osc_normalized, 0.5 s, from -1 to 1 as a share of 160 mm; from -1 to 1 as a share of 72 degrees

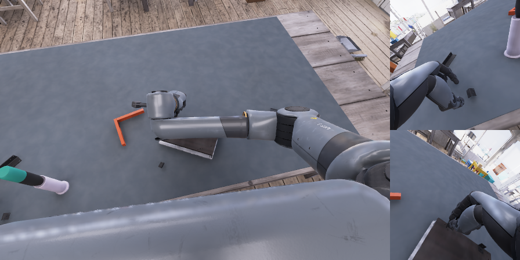R 514 24 90, 0 0 -100, 91 -41 0, 0, tips 17 38 123, 24 52 124, 6 52 124, -14 43 57. L 218 671 45, 0 -18 -98, -99 -17 3, 21, tips 17 -20 124, 26 -72 125, 6 -44 75, -13 -40 67. Base. Camera 113 -6 695, 45 -6 -89, -12 -99 0

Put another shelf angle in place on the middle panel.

[0.003, -0.003, -0.019, 0.001, 0.003, -0.007, 1.00, 0.000, 0.000, 0.000, 0.000, 0.000, 0.000, 0.000, 0.000, 0.000, 0.000, 0.000, 0.000, 0.000, 0.000, 0.000, 0.000, 0.000, 0.000, 0.55, 0.000, 0.000, 0.000, 0.000, 0.000, 0.000, 0.000, 0.000, 0.000, 0.000, 0.000, 0.000, 0.000, 0.000, 0.000]
